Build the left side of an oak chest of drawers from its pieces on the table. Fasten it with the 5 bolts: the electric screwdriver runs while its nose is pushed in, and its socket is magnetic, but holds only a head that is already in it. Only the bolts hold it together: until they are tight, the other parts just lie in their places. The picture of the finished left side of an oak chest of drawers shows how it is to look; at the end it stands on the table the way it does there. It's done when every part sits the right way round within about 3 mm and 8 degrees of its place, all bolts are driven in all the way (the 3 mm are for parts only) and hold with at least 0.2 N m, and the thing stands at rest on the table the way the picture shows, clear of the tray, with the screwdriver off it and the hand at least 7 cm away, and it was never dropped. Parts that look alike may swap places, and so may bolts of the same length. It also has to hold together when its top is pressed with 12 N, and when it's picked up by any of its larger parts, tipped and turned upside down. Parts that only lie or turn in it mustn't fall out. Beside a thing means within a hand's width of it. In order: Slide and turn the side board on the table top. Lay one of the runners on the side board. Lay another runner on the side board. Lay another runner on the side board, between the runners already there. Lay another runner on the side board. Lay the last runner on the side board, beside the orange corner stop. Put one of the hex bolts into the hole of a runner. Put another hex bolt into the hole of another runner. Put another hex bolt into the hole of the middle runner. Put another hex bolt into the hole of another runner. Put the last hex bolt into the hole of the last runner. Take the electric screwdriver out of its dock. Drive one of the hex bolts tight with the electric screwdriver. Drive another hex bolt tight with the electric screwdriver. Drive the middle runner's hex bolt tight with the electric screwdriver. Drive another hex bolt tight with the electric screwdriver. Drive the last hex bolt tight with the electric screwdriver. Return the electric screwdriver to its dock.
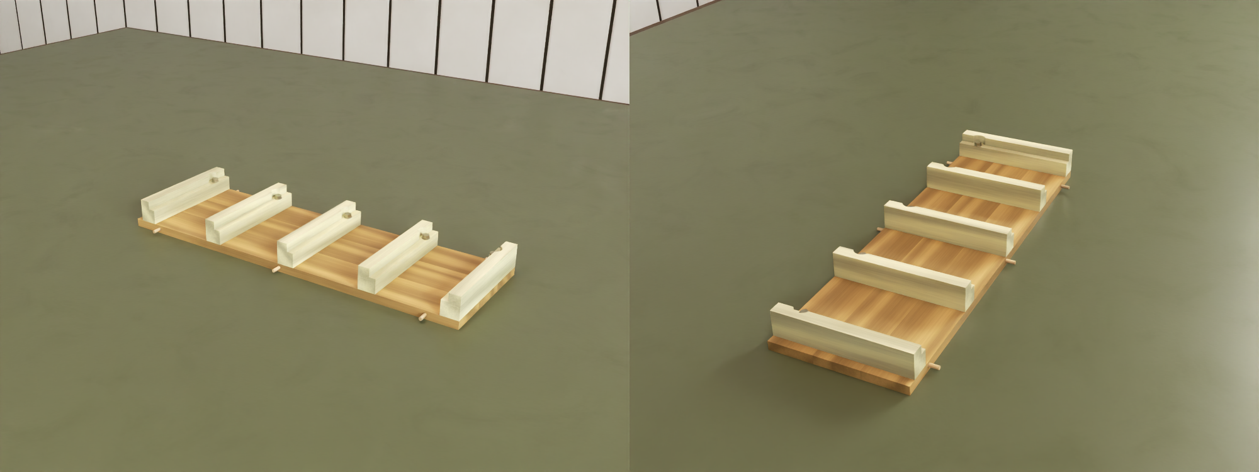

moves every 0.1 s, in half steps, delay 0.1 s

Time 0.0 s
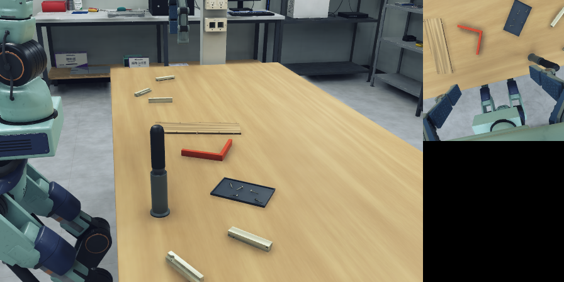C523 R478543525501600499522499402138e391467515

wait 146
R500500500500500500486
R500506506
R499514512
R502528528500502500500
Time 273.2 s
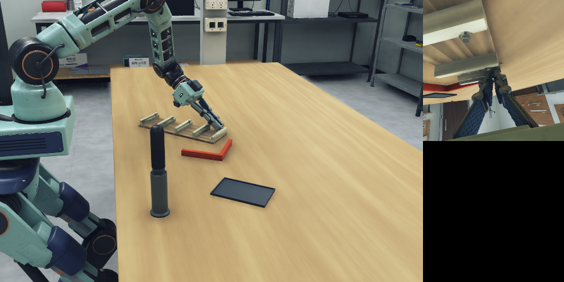C523 R505627593568562461548504588006e453518564

hold
hold
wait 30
R500500500500500500515
R500500500500500500506
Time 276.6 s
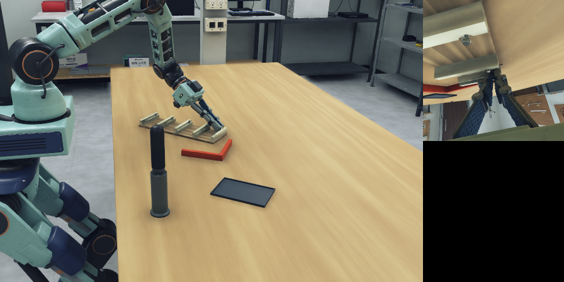C523 R505628593568562461548504588006e453518565

hold
hold
hold
hold
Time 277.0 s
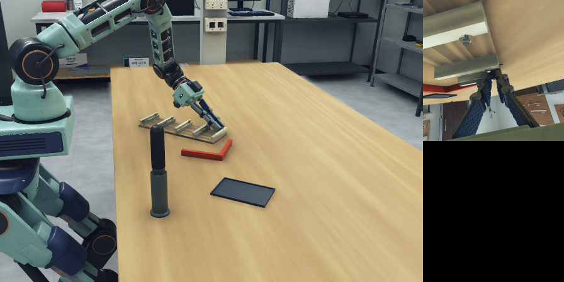C523 R505628593568562461548504588012e453518565

R500494500
R500484500
R499466488500502502540
R500446468502508504540
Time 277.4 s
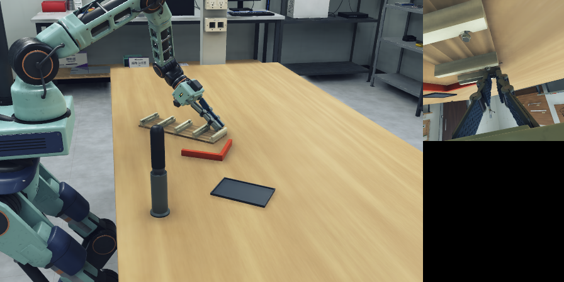C523 R505626593568562461548504588012e452517564

R502442440506514506540
R504460414507520509540e503448430
R505476400507524511539
R506482396507526511500
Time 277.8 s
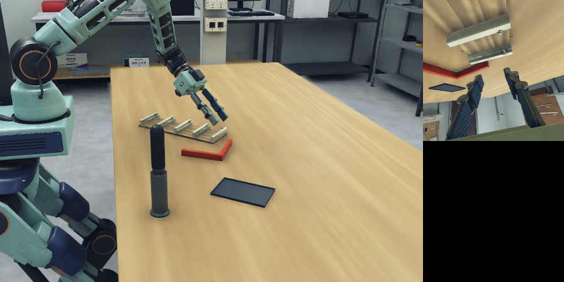C523 R506616581561567457555503583055e452506553

R506482396509526511500
R506484398509526511500e498466426
R506482394509528511500
R505482400511526509500
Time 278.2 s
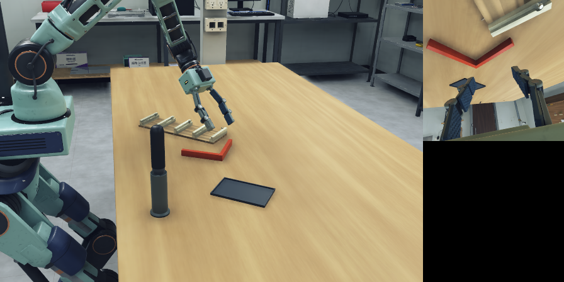C523 R507612558546574452570503571080e451497537

R504480398511526509500
R502482398511526509500
R502482398512526507500e479476434
R501482400512524507500
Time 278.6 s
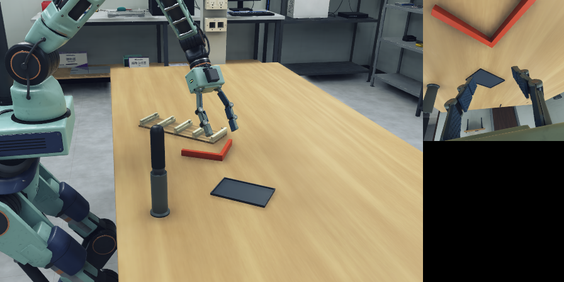C523 R508608536531581451583502556080e447490522

R502480396512524507500
R502480396512526505500
R502482398512526505500
R502482396512524505500
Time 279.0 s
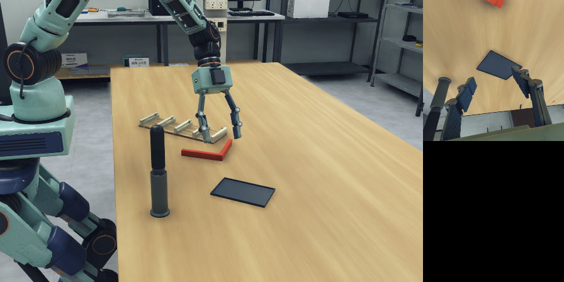C523 R508604513519587454592501540080e441485509

R502480398514524503500e476494444
R500480398514526503500
R498480396514526503500
R494482397514524503500
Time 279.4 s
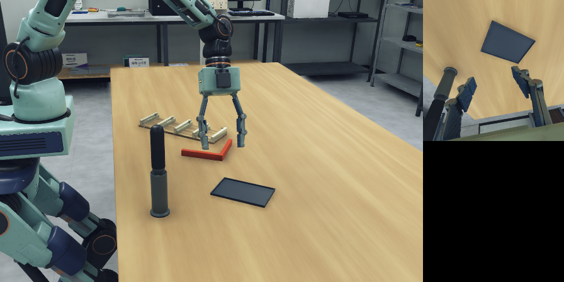C523 R508600491508592461598501522080e436484497

R488480397514526501500
R483482400514526499500
R477482404514526499500
R469484403514526499500e472506452
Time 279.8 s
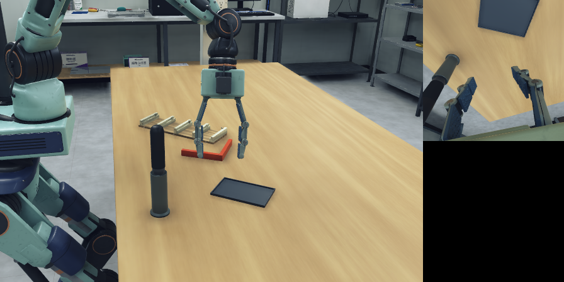C523 R506596469501596471600500503080e431484487

R463488405514526499500
R455488408512526497500
R451488410512526497500
R446486412512526497500
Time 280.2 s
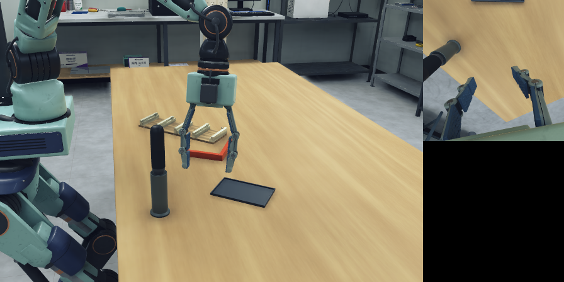C523 R498593448497598482599500483080e424485477

R440488411514526495500
R438490415512524495500
R440490421510522495500
R447490430510520495500
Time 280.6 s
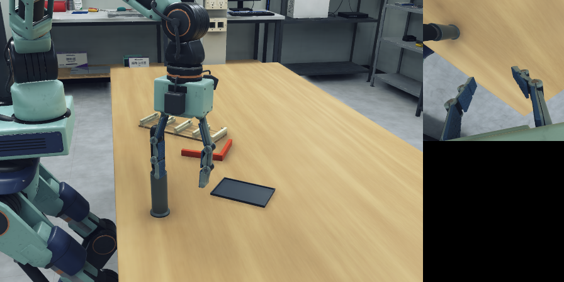C523 R485590428498600493593499464080e415485470

R458490445508518497500e470510472
R469494462506512498500
R484496479502506498500
R495498492
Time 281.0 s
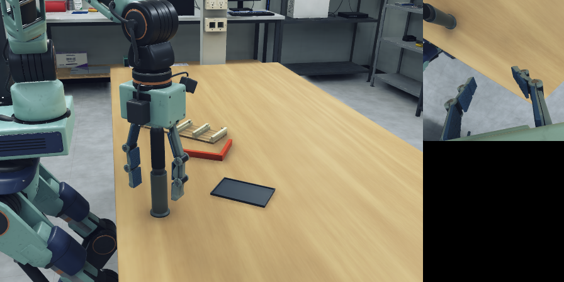C523 R476588416501600500588499452080e409487464

hold
hold
hold
hold
B500501500
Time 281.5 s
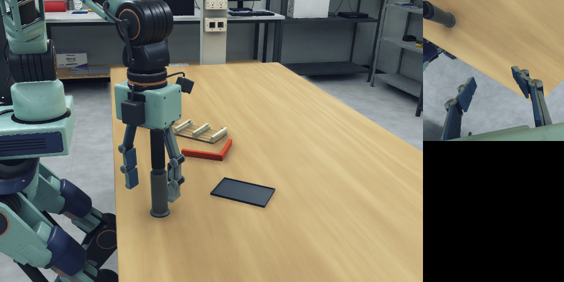C523 R475588415501600500588499452080e408487464

B499504500
B498510500
B497518500
B497524500
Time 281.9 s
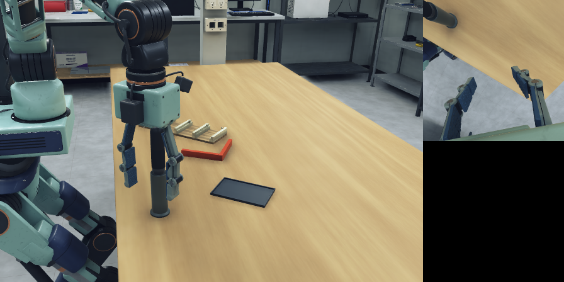C523 R474588418501600500588499452080e408487465

B496528500
B495531500
B495533501
B495534501
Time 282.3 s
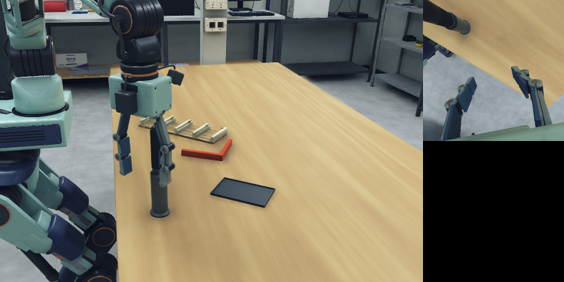C523 R469588430501600500588499452080e403487477

B495533500
B495530500
B496527500
B497523500
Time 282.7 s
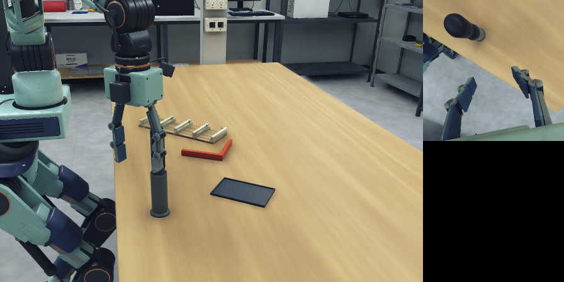C523 R464588443501600500588499452080e398487490

B497517500
B498511500
hold
hold
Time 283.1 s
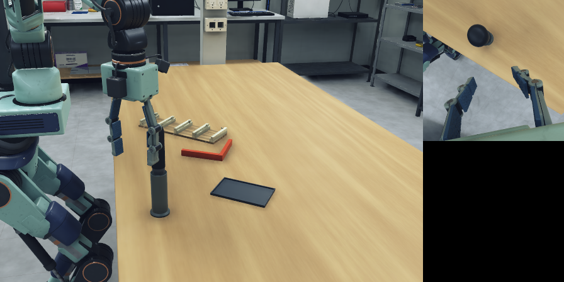C523 R461587449501600500588499452080e394487498

hold
hold
hold
hold
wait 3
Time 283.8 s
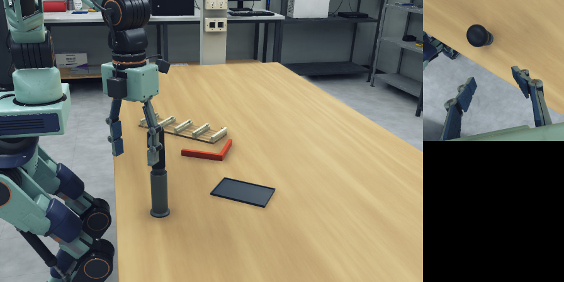C523 R461588449501600500588499452080e395487498

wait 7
R502502504500500500480
R507508513
R514514527
R521524542
R524528552
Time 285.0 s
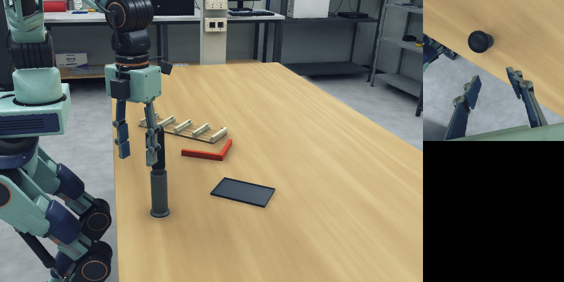C523 R463589452501600500588499452060e395487498

R525526548
R519518540
R516514533
R514510529
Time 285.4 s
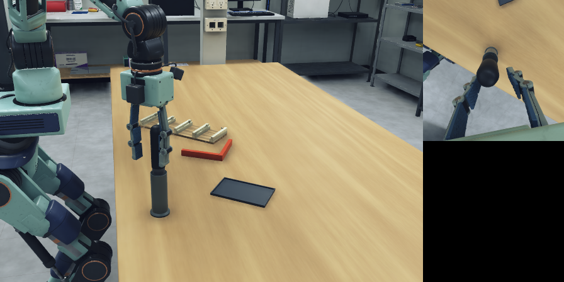C523 R468595462501600500588499452060e399486501

R514508525
R511506519
hold
hold
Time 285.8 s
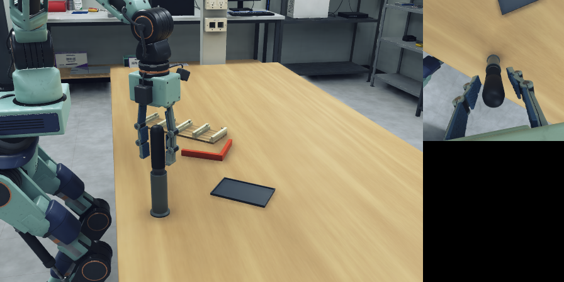C523 R471597468501600500588499452060e401486502

R500500500502500500460
R500500500502500500460
R500500500500500500460
R500500500500500500460
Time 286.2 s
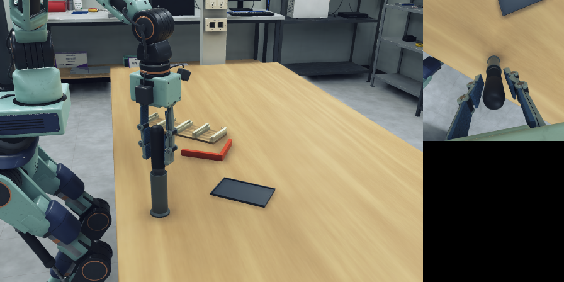C523 R471597468501600500588499452040e401486502

hold
hold
hold
hold
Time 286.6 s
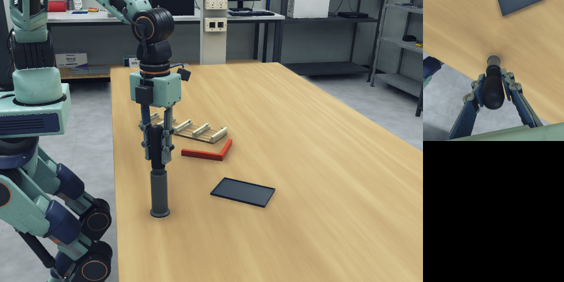C523 R471597468501600500588499452032e401486502

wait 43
R498496500
R498484500
R498464500
R500438500
R500422498
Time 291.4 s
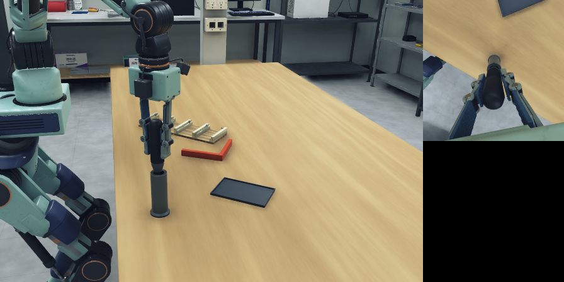C523 R470592468501600501588499452032e400485503

R500416498
R500414500
R502416504
R503422514
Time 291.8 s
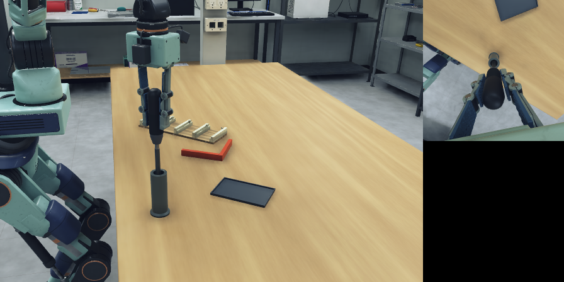C523 R470573468501600500588499452032e396481508

R505434538
R507452565e485478537
R508478587
R507502599
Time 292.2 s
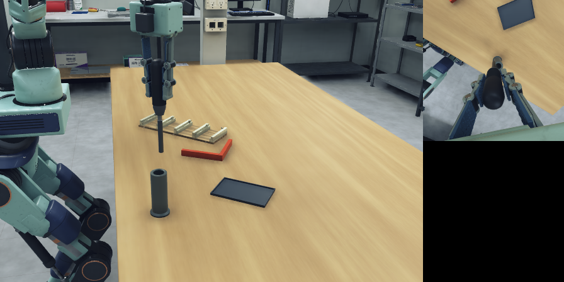C523 R472561478501600500588499452032e394476515

R508512603
R508512603
R508512605
R508510605
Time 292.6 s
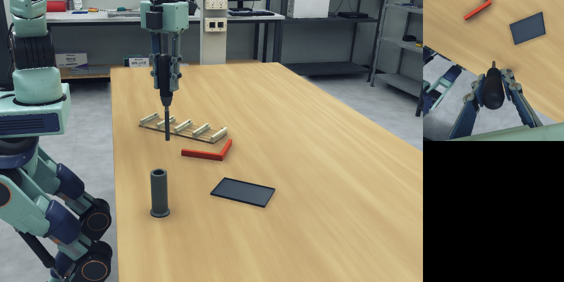C523 R473564501501600500588499452032e392472526

R506508605
R504508605
R500512604
R498512604
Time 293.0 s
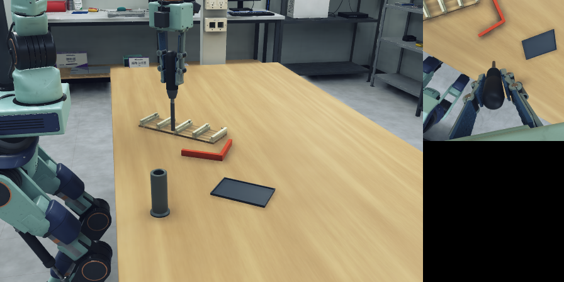C523 R474566524501600500588499452032e391470534

R494514604
R488514605e495498520
R484514603
R480512601
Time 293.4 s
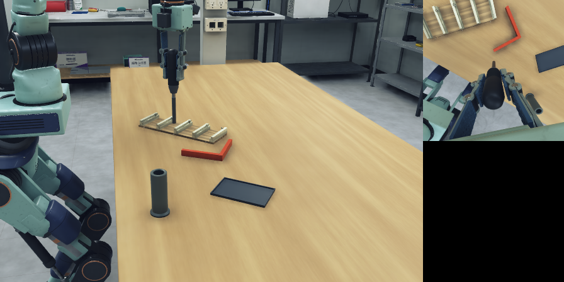C523 R472570547501600500588499452032e391469540

R478512601
R477512599
R475510594
R473508596
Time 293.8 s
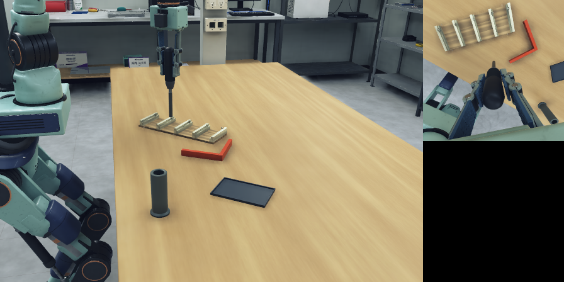C523 R467573569501600500588499452032e390469545

R468510600
R467510600
R467512600
R465512600e534508505
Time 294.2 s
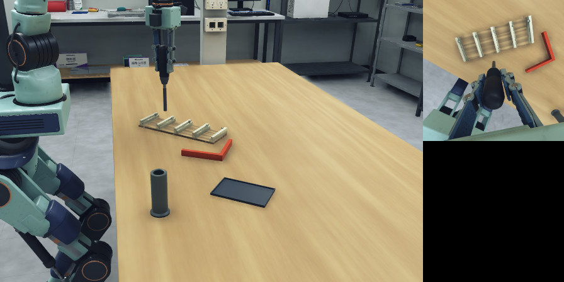C523 R460575590501600500588499452032e392469548

R465512596
R465510596
R467512596
R470522586
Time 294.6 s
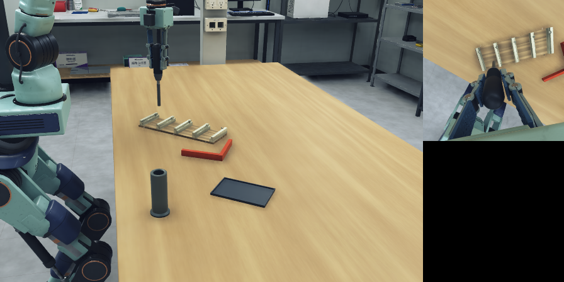C523 R452578612501600500588499452032e401471550

R477536562
R485540537
R493534516
R498524504
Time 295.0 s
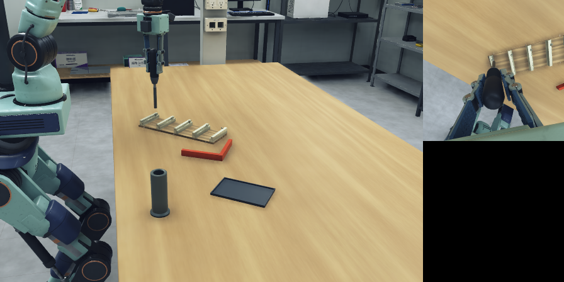C523 R448586624501600500588499452032e410475556

hold
hold
R500498498
hold
hold
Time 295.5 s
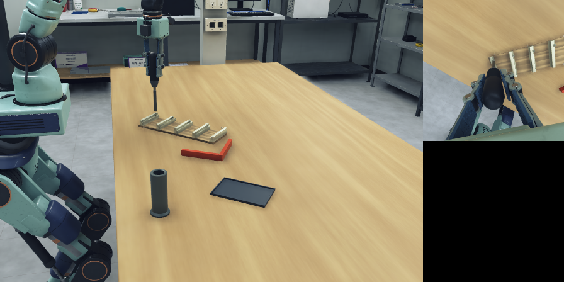C523 R447589624501600500588500452032e412476556

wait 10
R500500500
R502504502
R504506504
R502506502
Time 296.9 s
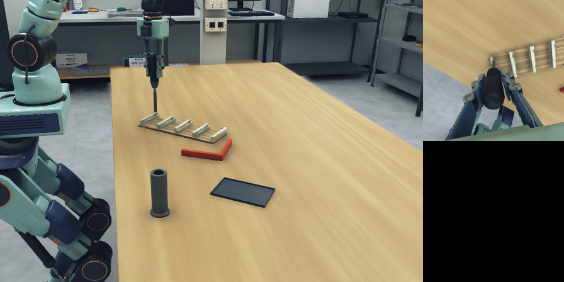C523 R448590624501600500588500452032e412476556

R500504502
R500502502
R500502502
R500502500
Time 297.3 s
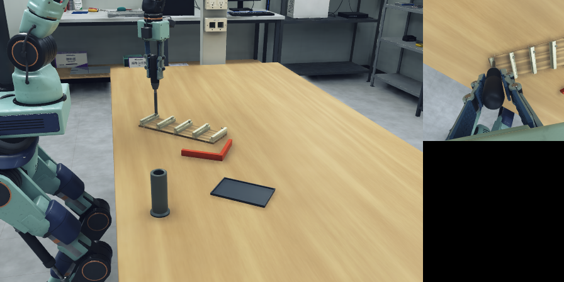C523 R448591624501600500588499452032e414477557

R500502500
hold
hold
hold
hold
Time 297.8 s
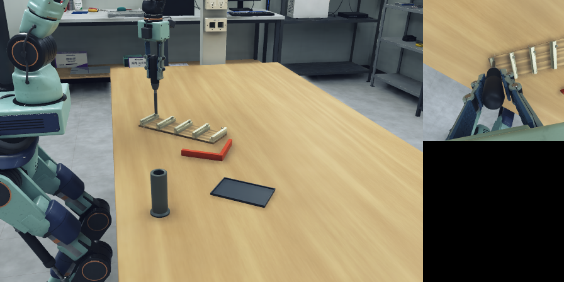C523 R448591624500600500588500452032e414477557

hold
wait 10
R500502500
hold
R498502498
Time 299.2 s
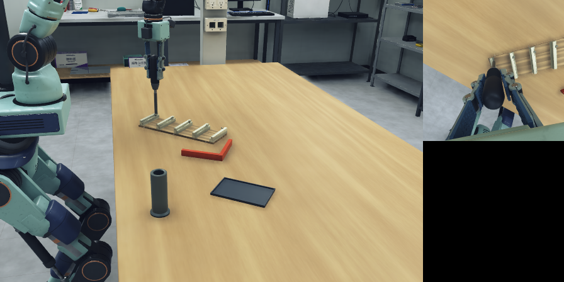C523 R448591624500600500588500452032e414477557

hold
R500504500
hold
R500504500
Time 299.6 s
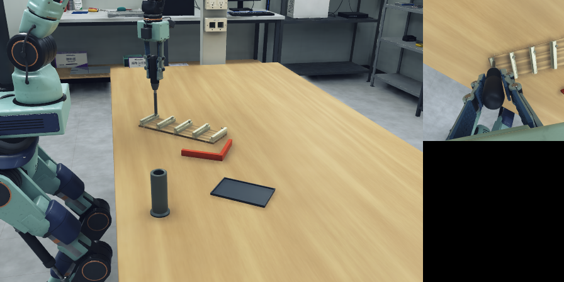C523 R448591624501600500588500452032e414477557

hold
R500504498
hold
R500506500
hold
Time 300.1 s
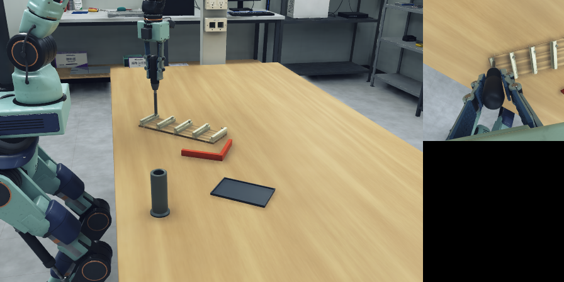C523 R448591624501600501588500452032e414477557

hold
hold
R500504500500500500500
hold
